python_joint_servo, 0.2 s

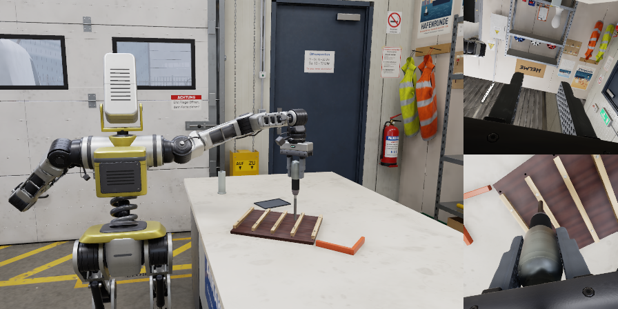R joints 143 68 34 81 -106 -97 -109, -160 -625 990, 0 -2 -100, 77 64 -1, 36. L joints 25 41 -21 110 -53 61 118, 399 72 971, 0 -100 1, 100 0 0, 40. Torso joints 307. Base. Camera -1422 -129 1301, 97 -19 -17, -20 -98 0
right.servo_j([2.499, 1.178, 0.587, 1.413, -1.849, -1.700, -1.903])
right.gripper.move(0.036)
left.servo_j([0.445, 0.710, -0.373, 1.929, -0.932, 1.059, 2.058])
left.gripper.move(0.040)
torso.move(0.307)
base.move(0.000, 0.000, 0.000)

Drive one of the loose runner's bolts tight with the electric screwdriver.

right.servo_j([2.504, 1.186, 0.574, 1.404, -1.853, -1.710, -1.903])
right.gripper.move(0.026)
left.servo_j([0.445, 0.711, -0.373, 1.929, -0.933, 1.058, 2.060])
